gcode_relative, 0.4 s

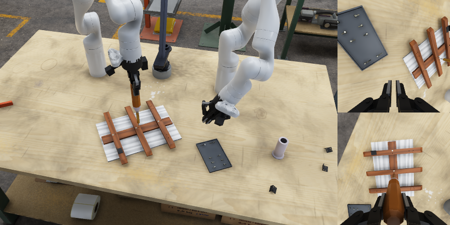R 414 -5 252, 1 1 -100, -86 -50 -1, 30. L 395 282 127, -5 -43 -90, 5 -90 43, 8. Camera 1254 307 1014, -69 -15 -71, -21 98 0

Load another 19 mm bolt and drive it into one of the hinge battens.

T1 G91 G1 X0.0 Y0.0 Z0.0 A0.0 B0.0 C0.0 S0.0
T2 G91 G1 X10.0 Y-2.4 Z-9.0 A7.5 B6.7 C20.9 S9.0
